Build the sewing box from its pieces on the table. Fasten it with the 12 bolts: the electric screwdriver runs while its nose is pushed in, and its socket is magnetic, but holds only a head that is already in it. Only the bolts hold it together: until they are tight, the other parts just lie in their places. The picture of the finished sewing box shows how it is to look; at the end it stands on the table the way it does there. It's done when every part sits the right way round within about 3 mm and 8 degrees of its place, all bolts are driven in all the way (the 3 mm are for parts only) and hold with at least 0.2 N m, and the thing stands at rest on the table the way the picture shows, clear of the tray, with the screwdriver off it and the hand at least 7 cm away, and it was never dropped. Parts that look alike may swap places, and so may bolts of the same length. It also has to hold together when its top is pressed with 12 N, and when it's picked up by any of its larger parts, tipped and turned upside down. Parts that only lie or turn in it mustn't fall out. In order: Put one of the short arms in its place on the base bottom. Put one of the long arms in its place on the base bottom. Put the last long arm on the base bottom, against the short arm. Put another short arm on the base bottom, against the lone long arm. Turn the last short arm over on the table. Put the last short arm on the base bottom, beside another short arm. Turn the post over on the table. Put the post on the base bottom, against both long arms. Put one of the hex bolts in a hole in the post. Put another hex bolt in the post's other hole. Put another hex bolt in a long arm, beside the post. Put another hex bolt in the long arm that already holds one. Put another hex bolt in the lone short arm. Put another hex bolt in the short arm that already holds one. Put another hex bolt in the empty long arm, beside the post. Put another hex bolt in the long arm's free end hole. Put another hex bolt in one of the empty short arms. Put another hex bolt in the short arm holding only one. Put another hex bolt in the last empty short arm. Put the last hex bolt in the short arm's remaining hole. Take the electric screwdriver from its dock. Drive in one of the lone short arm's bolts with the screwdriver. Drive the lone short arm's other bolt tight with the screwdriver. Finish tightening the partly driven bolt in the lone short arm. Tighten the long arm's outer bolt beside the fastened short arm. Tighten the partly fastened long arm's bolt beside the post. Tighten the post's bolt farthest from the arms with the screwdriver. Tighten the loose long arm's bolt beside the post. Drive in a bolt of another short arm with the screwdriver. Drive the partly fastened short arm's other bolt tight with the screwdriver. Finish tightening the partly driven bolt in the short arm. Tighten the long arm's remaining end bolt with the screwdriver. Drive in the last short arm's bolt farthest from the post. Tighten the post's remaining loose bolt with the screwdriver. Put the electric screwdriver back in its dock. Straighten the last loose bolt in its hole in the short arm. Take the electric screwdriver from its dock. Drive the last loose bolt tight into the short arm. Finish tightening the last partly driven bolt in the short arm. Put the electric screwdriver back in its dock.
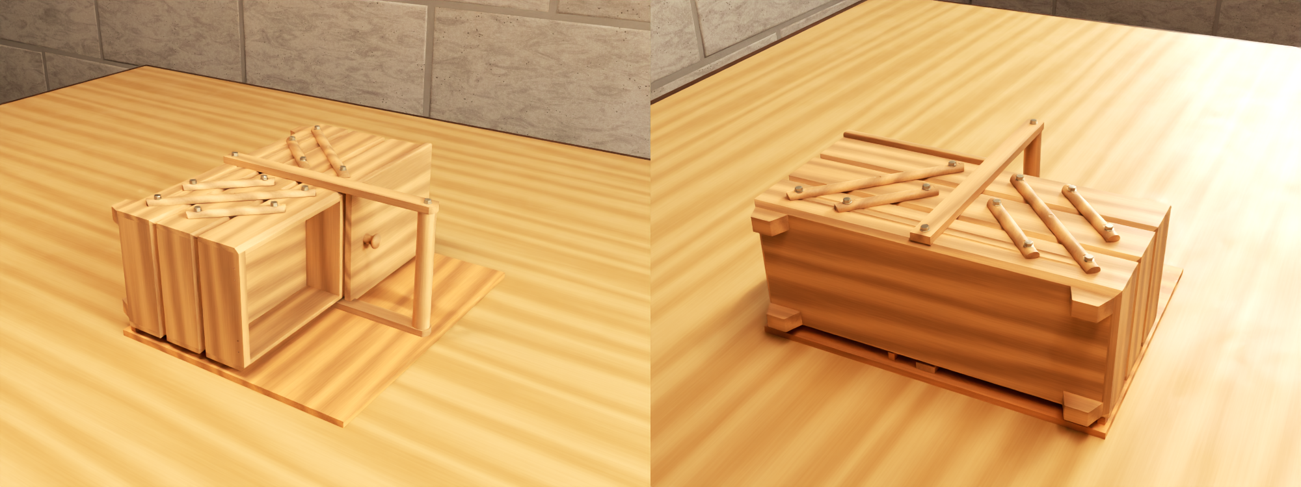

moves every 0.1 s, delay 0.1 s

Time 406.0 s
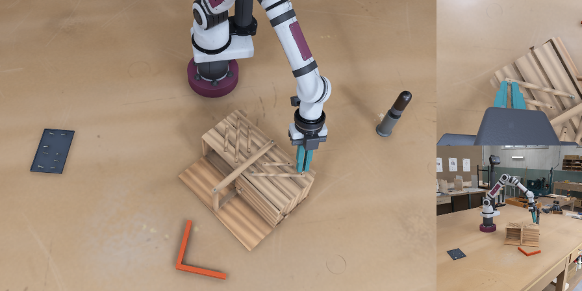C560 R555735366504596472401500487006

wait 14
R499501500
R499503499
R499503499
R499502499
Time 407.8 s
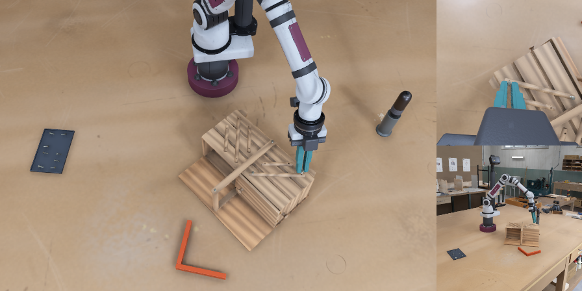C560 R554736366504596472401500487006

hold
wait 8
R501500501
hold
hold
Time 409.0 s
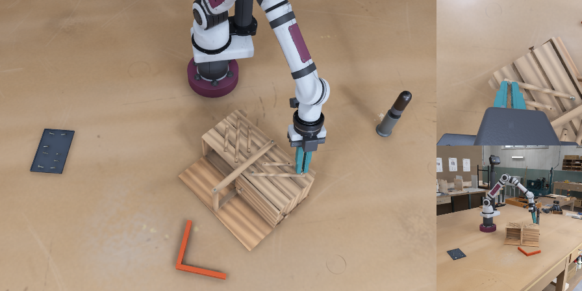C560 R554736366504596472401500487006

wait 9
R500501500
R500502500
R500503500
hold
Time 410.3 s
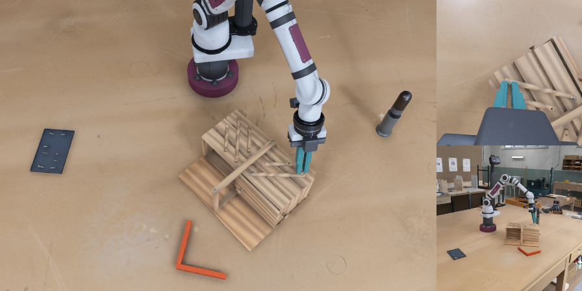C560 R555737366504596472401500487006

R500502500
R500502500
R500502500
R500502500
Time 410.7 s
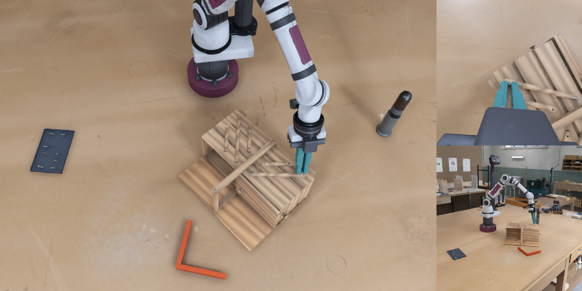C560 R555738366504596472401500487006

R500503500
hold
R500502500
R500502500
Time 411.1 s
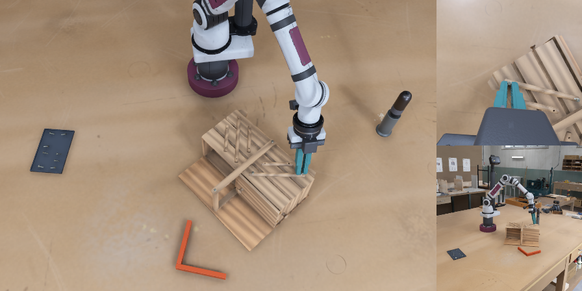C560 R555739366504596472401500487006

R500502500
R500503500
hold
R500502501
R500501501
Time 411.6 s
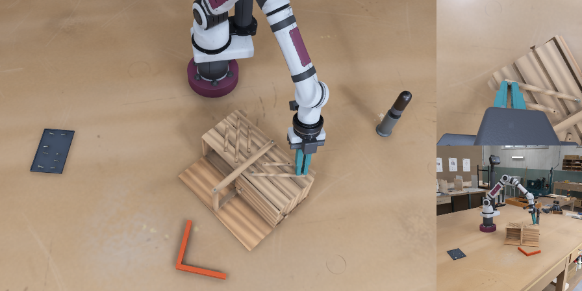C560 R555739366504596472401500487006

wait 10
R500501501501500500506
hold
hold
R500500501
R500500500500500500500
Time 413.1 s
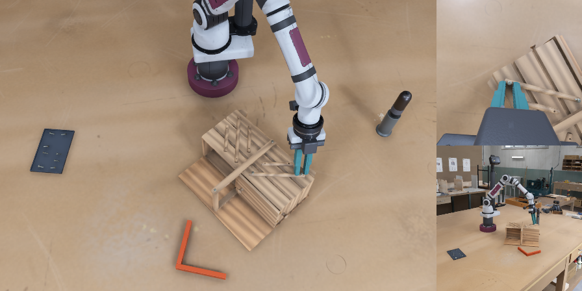C560 R555739366504596472401500487012

R500500500
hold
hold
hold
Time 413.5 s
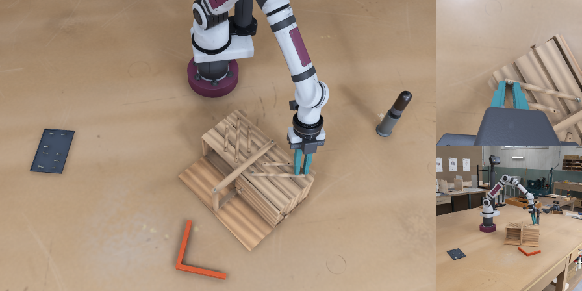C560 R555739366504596472401500487012

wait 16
R500497500
R500492500
R495487498501499501500
R484485494502497503500
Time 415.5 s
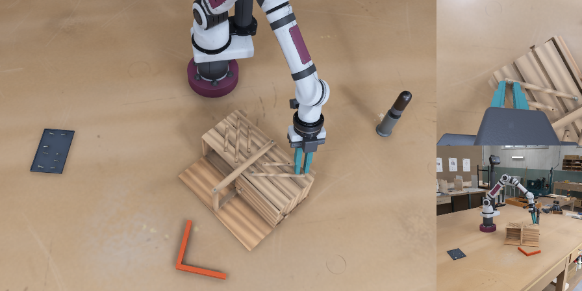C560 R554737366504596473401500487012

R471488491504496505500
R458495488506494507500
R450499485507492509500
R446501484508491510500
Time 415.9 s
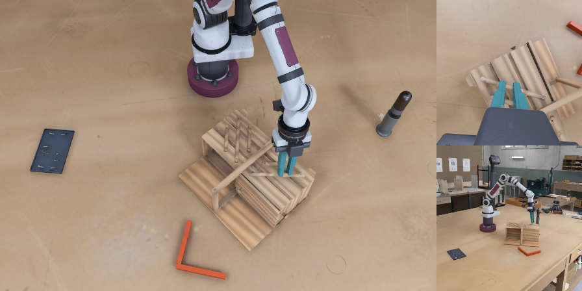C560 R537733361497598481403493477012

R446501486508491510500
R446501488507491510500
R445500490507491510500
R445500493508491510500
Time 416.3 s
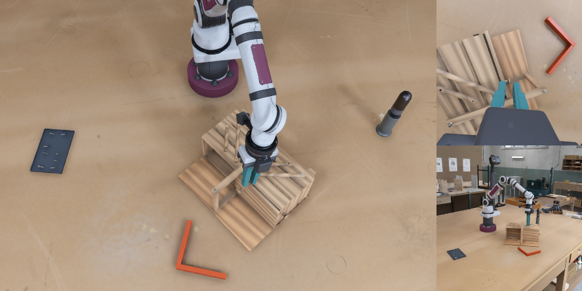C560 R514733355486599491409484462012

R444500497508492510500
R443500500508492510500
R443500503508491511500
R444500506508491511500
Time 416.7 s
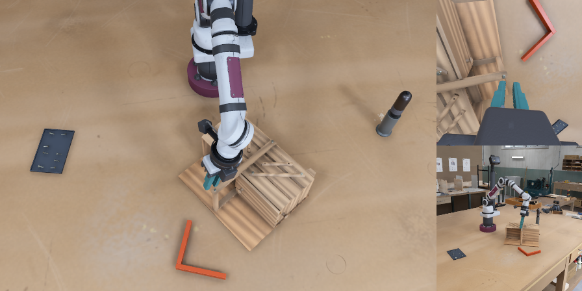C560 R490733355474597500417478448012

R445500509507491510500
R444499510507491510500
R444498510508491510500
R444498510508491510500
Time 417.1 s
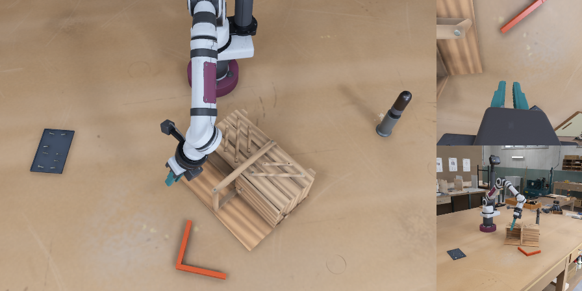C560 R466732359461592506428474435012

R444498511508491510500
R445499512508491510500
R446499512508491510500
R446499512508491510500
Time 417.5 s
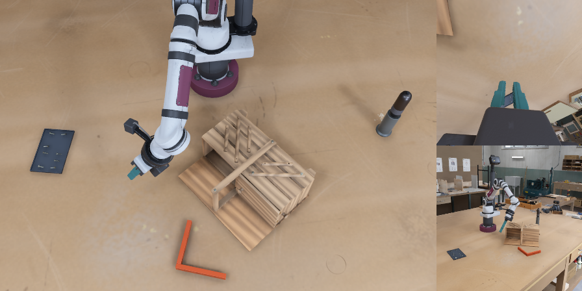C560 R445732363450586510439474425012

R446499513508491510500
R446501516508491510500
R447504518508491511500
R450508520508490511500
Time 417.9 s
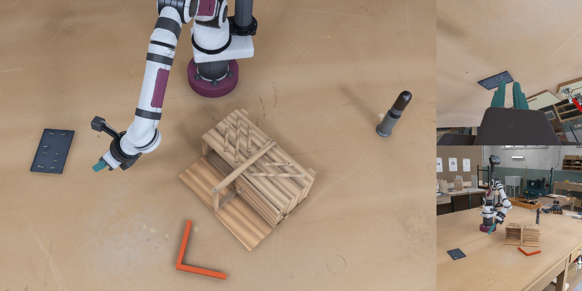C560 R418732371436576513455477414012

R452512522508490510500
R456516524508490510500
R459520526508490510500
R462524527508491509500
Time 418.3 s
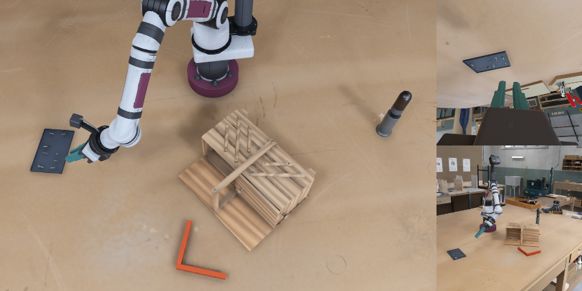C560 R398739381425565511471483406012

R464526529508491509500
R465527529507491509500
R466527529507491509500
R466526529508490509500
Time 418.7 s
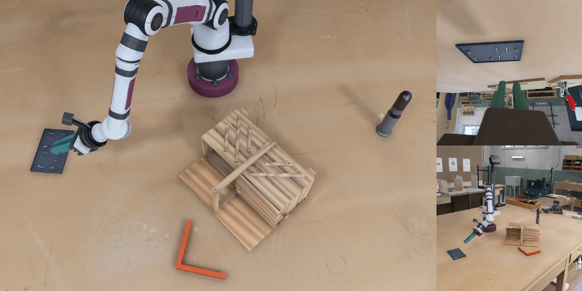C560 R382750394416553508485491402012

R467526528507491509500
R471527524506492508500
R479527518505494505500
R489525510503496503500
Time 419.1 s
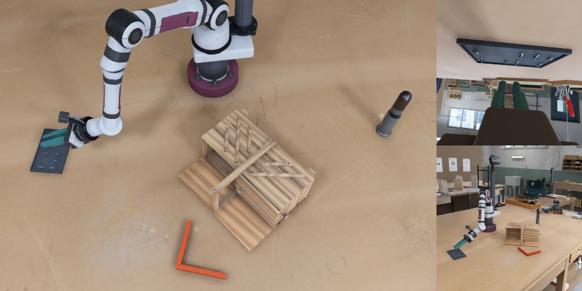C560 R370761404410543503497500400012

R496520504
R500511501
hold
hold
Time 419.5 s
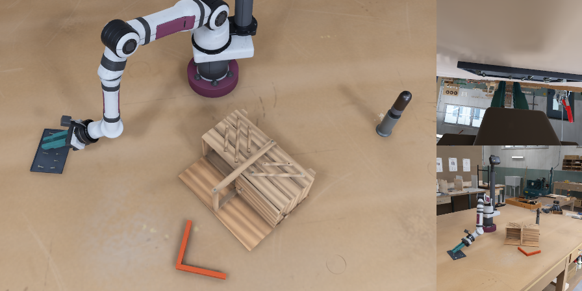C560 R369766405409542502499501400012

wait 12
R500502500
R499505500499501500500
R499506500
R500506500
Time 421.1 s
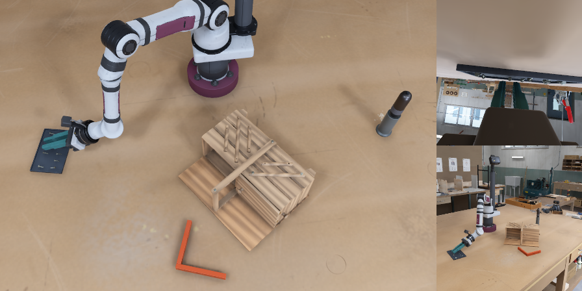C560 R369767405409542502498500400012

hold
R500501500
R500501500500500500496
hold
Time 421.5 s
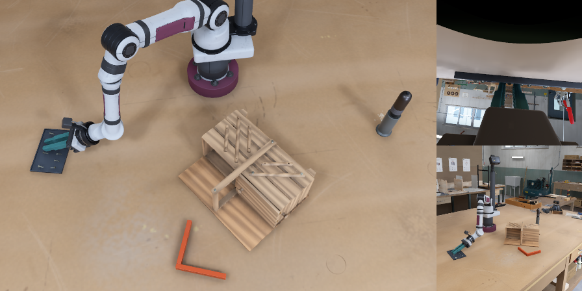C560 R369768405409542502498500400012

R500501500500500499496
R500501500500500499497
hold
hold
